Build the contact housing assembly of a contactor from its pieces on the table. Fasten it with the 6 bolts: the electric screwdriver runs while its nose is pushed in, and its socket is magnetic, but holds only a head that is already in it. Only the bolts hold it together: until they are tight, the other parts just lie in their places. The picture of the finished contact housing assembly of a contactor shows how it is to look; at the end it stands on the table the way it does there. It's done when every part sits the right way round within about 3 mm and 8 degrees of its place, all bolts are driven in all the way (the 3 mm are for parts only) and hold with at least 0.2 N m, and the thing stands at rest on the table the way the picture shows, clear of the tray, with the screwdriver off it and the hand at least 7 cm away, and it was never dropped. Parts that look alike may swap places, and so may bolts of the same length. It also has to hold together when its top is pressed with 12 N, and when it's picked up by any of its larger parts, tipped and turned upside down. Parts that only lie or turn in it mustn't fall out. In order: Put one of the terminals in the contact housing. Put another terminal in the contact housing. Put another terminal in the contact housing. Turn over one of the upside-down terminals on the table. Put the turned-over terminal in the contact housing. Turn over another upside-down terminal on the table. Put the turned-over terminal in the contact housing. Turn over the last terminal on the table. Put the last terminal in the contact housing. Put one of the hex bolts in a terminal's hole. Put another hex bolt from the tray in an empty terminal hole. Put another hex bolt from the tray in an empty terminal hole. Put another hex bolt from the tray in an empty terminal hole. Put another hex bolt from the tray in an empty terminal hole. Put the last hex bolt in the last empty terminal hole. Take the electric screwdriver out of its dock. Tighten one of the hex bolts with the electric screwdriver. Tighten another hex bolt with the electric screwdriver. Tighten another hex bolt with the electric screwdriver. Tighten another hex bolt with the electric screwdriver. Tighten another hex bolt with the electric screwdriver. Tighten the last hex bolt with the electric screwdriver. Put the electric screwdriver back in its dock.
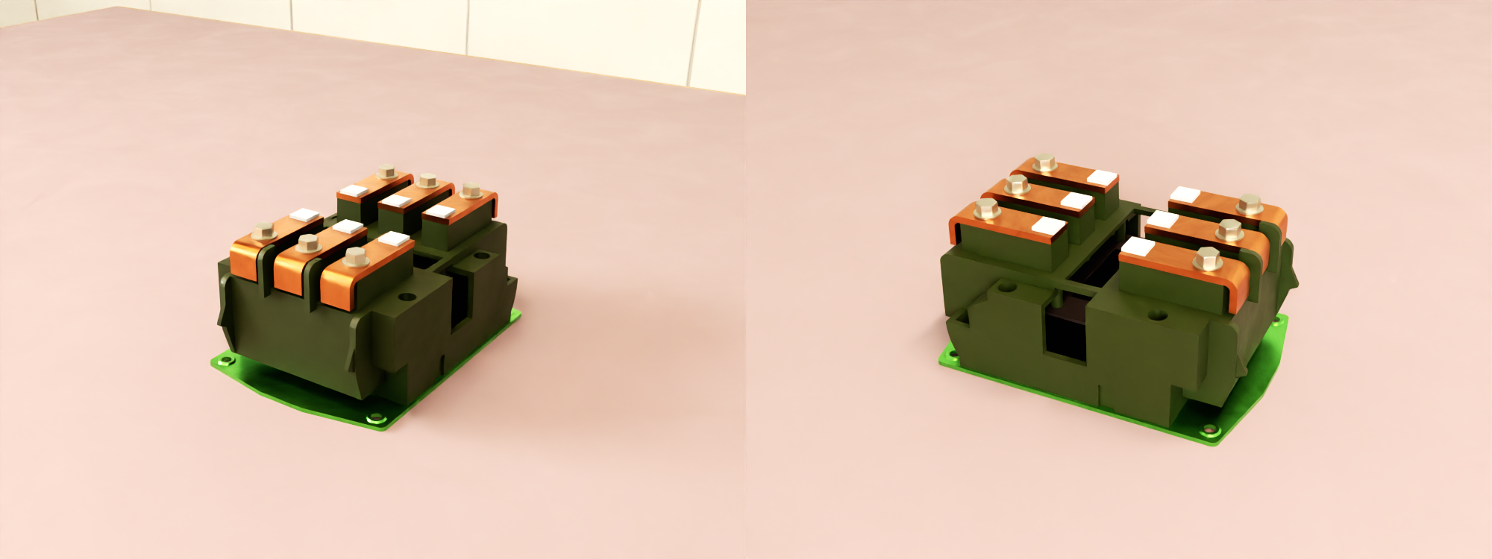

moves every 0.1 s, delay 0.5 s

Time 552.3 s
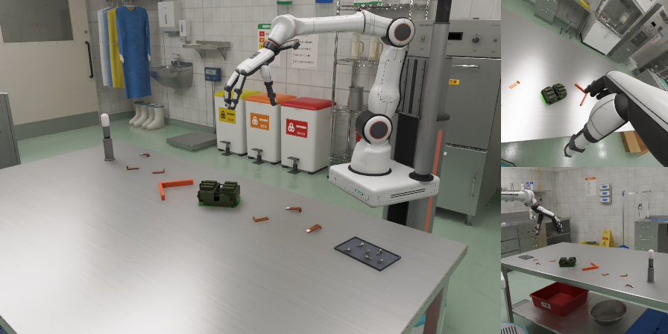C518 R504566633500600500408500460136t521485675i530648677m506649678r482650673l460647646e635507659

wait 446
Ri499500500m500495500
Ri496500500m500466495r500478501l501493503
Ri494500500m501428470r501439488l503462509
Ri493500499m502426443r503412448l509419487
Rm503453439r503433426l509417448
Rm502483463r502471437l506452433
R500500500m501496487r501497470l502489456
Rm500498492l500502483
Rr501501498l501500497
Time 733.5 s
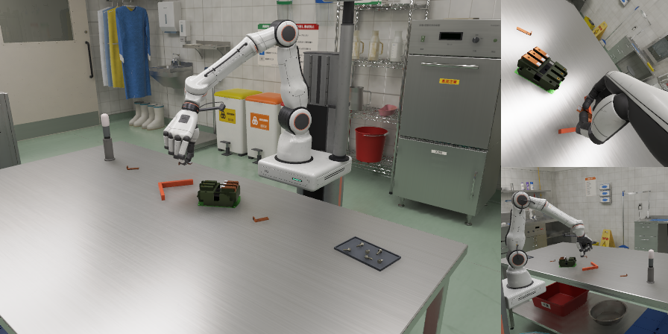C518 R443621623491600501478499402000t524551655i526580657m509562599r486558588l469556580e534508692

R514506482498497498500
R509506488498498498500
R505506494
R502504498499500499500
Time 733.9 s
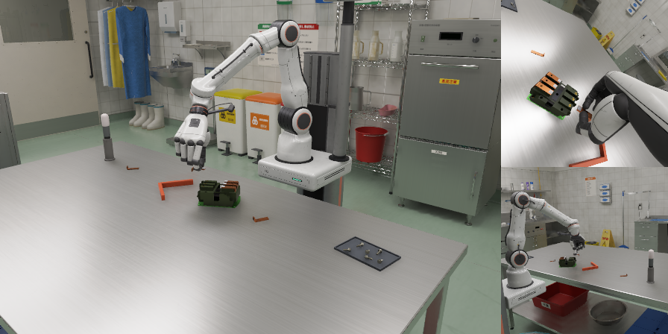C518 R459622603498600499487499401000t524551655i526580657m509562599r486558588l469556580e534509688

R501502500
hold
hold
hold
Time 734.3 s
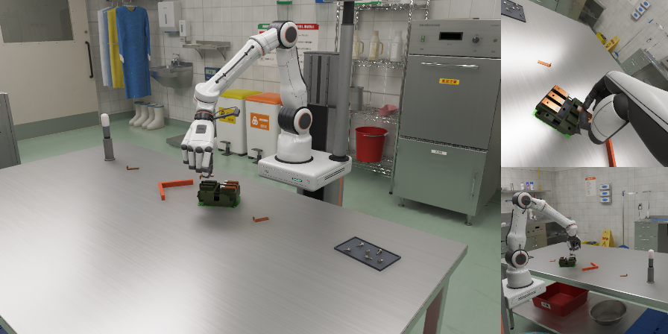C518 R465625596501600498491498400000t524551655i526580657m509562599r486558589l469556580e532509686

hold
hold
hold
hold
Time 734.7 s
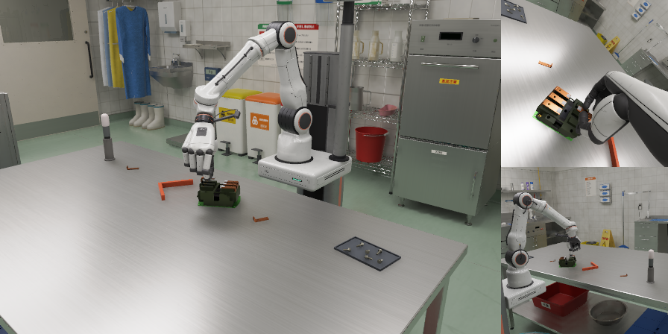C518 R466626595502600498491498400000t524551655i526580657m509562599r486558589l469556580e532509685

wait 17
Ri500498500
hold
hold
hold
hold
hold
hold
hold
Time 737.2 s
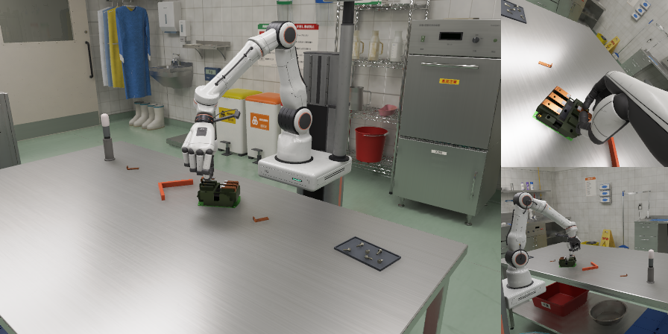C518 R466626595502600498491498400000t524551655i526580657m509562599r486558589l469556580e532509685

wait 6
R500501501500500501500
R500504501500501501500i500498498
R500506501
R500507500
R500506500499500501500
R501504501
hold
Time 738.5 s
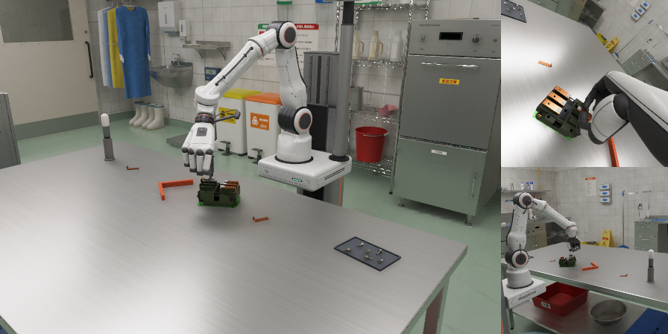C518 R466627595501600498491498400000t524551655i526580657m509562599r486558589l469556580e532509685

Ri500498499
hold
hold
hold
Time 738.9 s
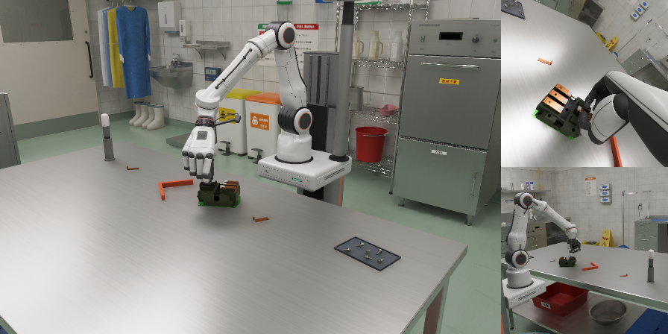C518 R465629595500600497490497400000t524551655i526580657m509562599r486558589l469556580e531510684

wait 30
R500501501e501504500
R500503501
hold
R500500500
hold
hold
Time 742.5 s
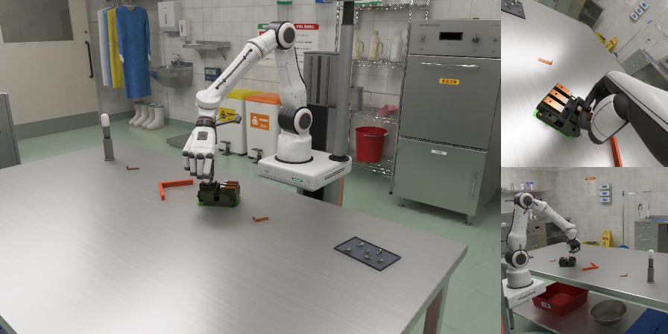C518 R465629595500600497490497401000t524551655i526580657m509562599r486558589l469556580e531510685

hold
hold
hold
hold
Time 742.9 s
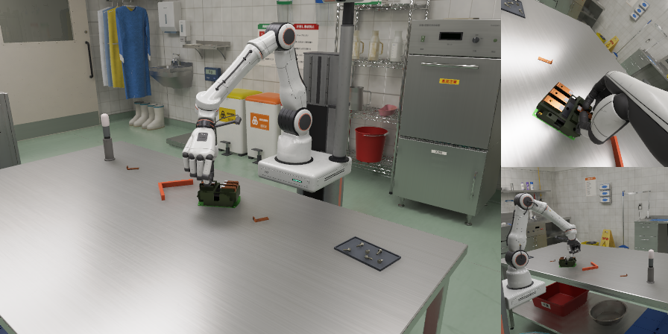C518 R465631595500600497490497401000t524551655i526580657m509562599r486558589l469556580e531511684

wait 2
Rt500501500i500499500
Rt500499500i500501500
hold
Rt500497500i500502500
Rt500498500
hold
R501498501t500501500i500502500m500500503r500499502l500500502
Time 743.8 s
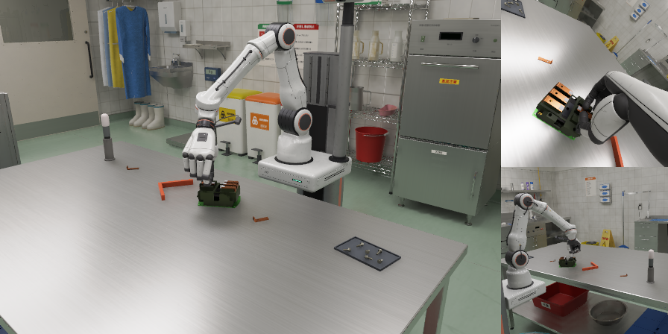C518 R465631595500600497490497401000t524551655i526580657m509562599r486558589l469556580e531511685

R501496501m500500505r500499504l500499504
R500493501m499500505
R500490501r500500503
R499488501m500500502l500500501
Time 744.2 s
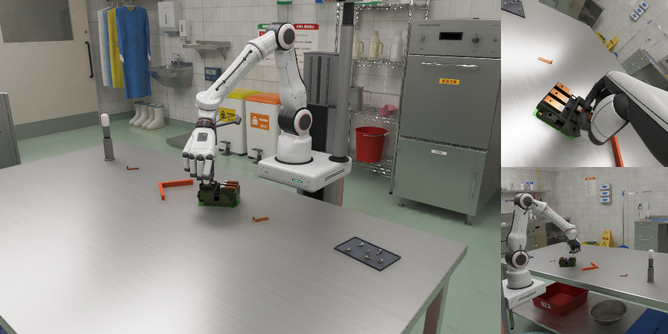C518 R465630595500600497490497401002t524549655i526582657m509562599r486558589l470556580e531511685

R498487501
R495488501m500500501
R494490501
R495494501
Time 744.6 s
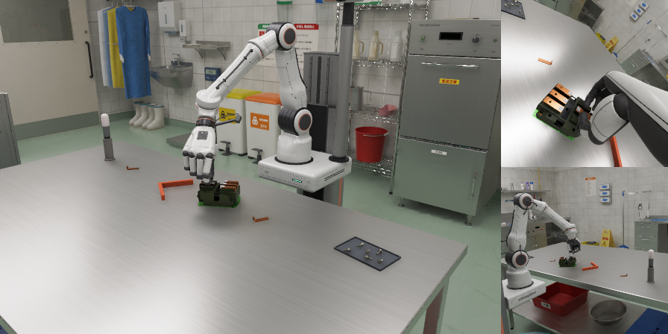C518 R465629595500600497490497401002t524550655i526584657m509562604r486557592l470555583e532510685

hold
hold
hold
hold
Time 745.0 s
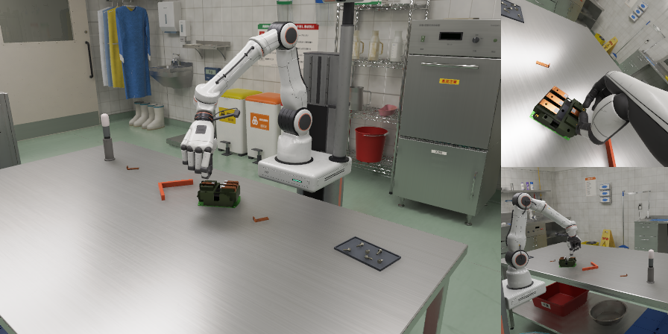C518 R464623596500600497490497401002t524550655i526584657m509562605r486557593l470555584e533510686

hold
R500499501
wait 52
R501499501
R501497500499500501500
R503495499497501502500
R507495497493502504500
R510495495489502507500t500498500i499502500
R512496494489502510500t500496500i499503500
